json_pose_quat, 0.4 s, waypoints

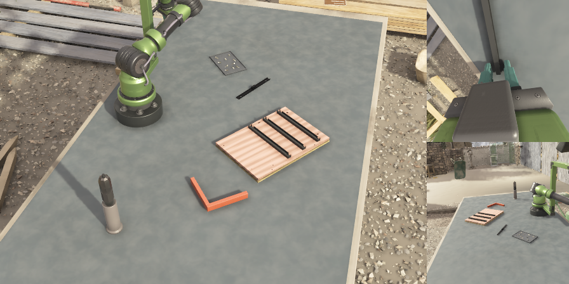R -94 590 22, -5 36 -93, 89 -41 -20, 28. Camera 716 -1380 1203, -23 71 -66, 96 29 -2
{"arm": {"position": [-0.094, 0.590, 0.022], "rotation": [0.167, -0.836, -0.518, -0.075], "gripper": 0.028}}

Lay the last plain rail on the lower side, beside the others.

{"arm": {"position": [-0.094, 0.590, 0.020], "gripper": 0.000}}
